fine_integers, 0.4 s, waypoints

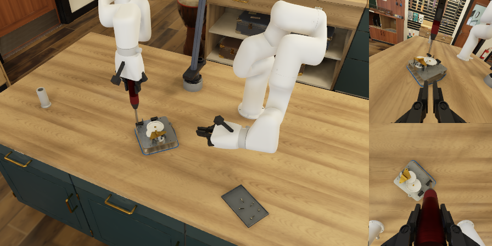R 422 -71 1019, 0 -1 -100, 0 -100 1, 36. L 404 223 877, 2 -98 -19, -97 -7 25, 8. Camera 1240 533 1739, -67 -31 -68, -43 90 0
42182,-7064,101882,31354,61,-11,3606,40438,22295,87730,14856,-11285,9535,801

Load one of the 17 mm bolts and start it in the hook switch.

42333,-7216,101982,31380,47,-76,2035,40427,22276,87731,14857,-11284,9533,900
